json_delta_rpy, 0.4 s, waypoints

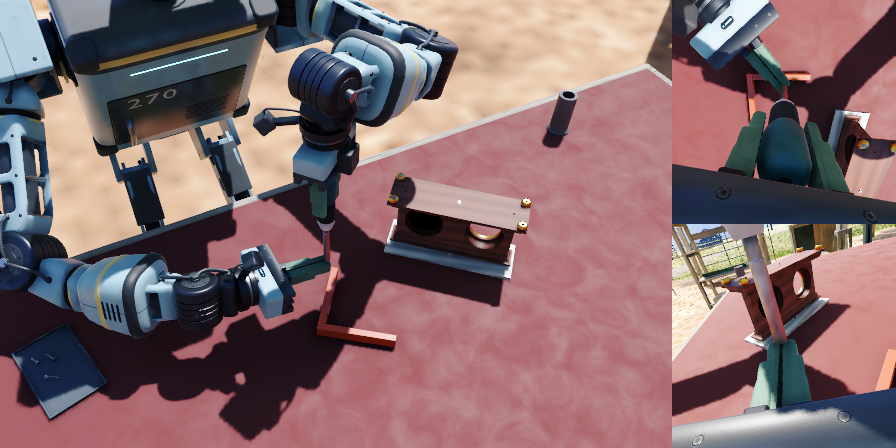R 539 91 860, -1 99 -14, 100 1 0, 1. L 538 101 1008, 0 0 -100, -65 76 0, 34. Base. Camera 1166 -195 1727, -60 30 -74, 44 90 0

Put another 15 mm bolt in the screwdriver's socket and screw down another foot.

{"right": {"rotation": {"roll": 0.1, "pitch": 0.0, "yaw": 0.0}, "grip": 0.12}, "left": {"position": {"x": -0.1, "y": 0.1, "z": 0.3}, "rotation": {"roll": 0.1, "pitch": 0.0, "yaw": 0.0}, "grip": 0.00}, "base": {"forward": 0.1, "left": -0.1, "turn_left": 0.0}}
